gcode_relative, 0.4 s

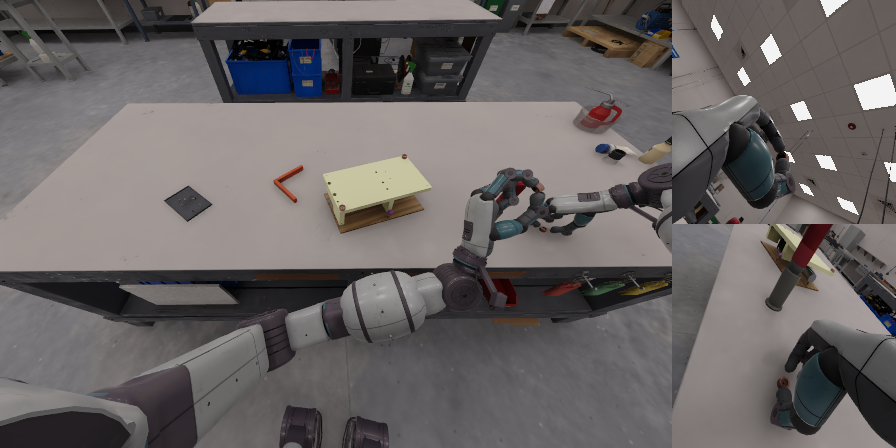R 719 -594 6, 0 1 -100, 32 95 1, 15, tips 24 33 133, 26 83 135, 9 54 93. L 573 -326 298, 44 -78 45, -52 -63 -58, 4, tips 24 -41 133, 27 -74 135, 9 -56 79. Base. Head 8 54. Camera 216 10 599, 58 8 -81, 14 -99 0

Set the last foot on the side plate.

T1 G91 G1 X0.2 Y0.3 Z-5.9 A0.0 B0.0 C0.0 S14.4
T1 M100 (index) 0.0 -1.3 -0.2
T2 G91 G1 X0.0 Y0.0 Z0.0 A0.0 B0.0 C0.0 S0.5
